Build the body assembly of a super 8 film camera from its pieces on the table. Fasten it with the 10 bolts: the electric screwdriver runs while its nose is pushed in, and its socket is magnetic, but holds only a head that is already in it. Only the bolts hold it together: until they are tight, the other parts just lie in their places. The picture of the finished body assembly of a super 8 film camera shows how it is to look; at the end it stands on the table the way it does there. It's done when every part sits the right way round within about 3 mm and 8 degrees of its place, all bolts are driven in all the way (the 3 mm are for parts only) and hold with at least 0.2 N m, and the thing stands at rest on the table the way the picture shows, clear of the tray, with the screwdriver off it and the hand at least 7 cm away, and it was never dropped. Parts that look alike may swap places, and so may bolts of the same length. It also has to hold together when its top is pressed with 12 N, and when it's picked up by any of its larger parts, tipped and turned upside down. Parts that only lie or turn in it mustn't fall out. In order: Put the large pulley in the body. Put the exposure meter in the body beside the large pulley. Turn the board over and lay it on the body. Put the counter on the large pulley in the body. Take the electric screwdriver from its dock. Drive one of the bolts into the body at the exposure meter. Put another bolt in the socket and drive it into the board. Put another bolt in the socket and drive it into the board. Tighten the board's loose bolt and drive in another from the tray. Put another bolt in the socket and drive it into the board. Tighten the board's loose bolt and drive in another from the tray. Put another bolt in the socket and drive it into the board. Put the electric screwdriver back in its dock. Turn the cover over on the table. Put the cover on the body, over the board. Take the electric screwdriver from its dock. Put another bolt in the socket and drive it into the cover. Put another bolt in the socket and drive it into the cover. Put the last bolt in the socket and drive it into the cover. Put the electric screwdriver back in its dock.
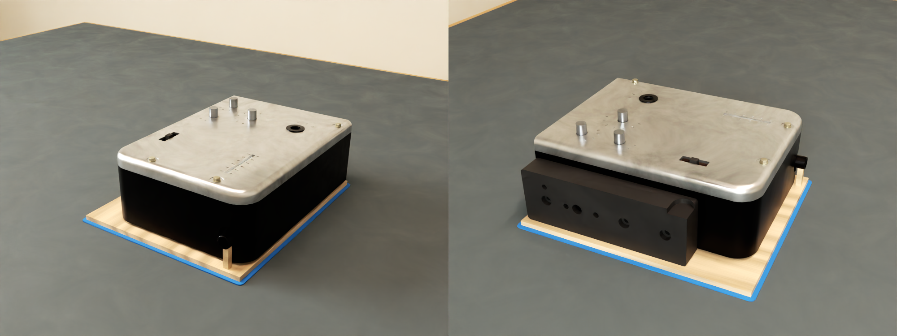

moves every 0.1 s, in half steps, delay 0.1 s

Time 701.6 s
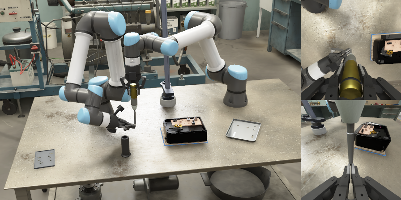C525 R471743687579545542547500412002 L474697689499600499600501502037

L500498497
L498496499
L497498500
hold
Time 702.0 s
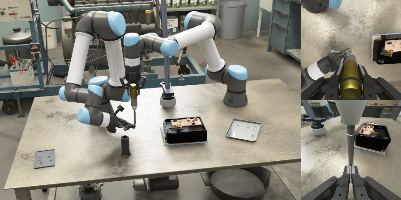C525 R471743687579545542547500412002 L474697689500600499600500502037

L500498503
hold
hold
L500498500
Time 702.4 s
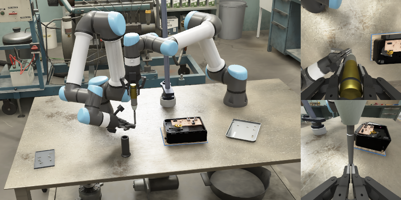C525 R471743687579545542547500412002 L474697689499600499600501502037

hold
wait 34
R500500500500500500514
R500500500500500500503
hold
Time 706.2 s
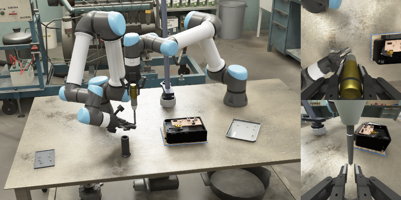C525 R471743687579545542547500412021 L474697689499600499600501502037

hold
hold
hold
hold
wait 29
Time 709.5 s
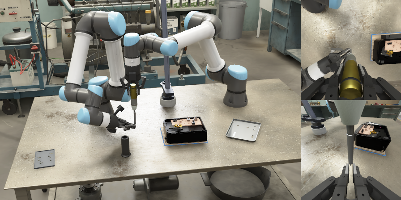C525 R471743687579545542547500412008 L474697689499600499600501502037

hold
hold
hold
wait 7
L500492500
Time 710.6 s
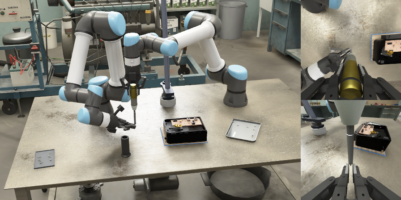C525 R471743687579545542547500412008 L474697689499600499600501502037

L500478500
R497500498 L508464503
R483494492 L531458506
R468488486500498500500 L557460508
